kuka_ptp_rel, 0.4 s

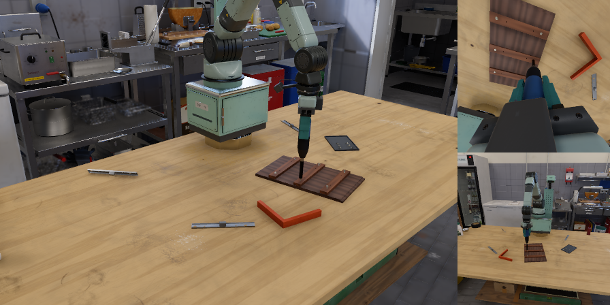R joints 12 35 7 111 -8 35 -39, 445 -82 184, -2 -1 -100, 64 -77 0, 36. Camera 1220 -1065 647, -69 60 -40, 66 75 0

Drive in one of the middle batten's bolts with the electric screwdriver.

GRIP(26.1)
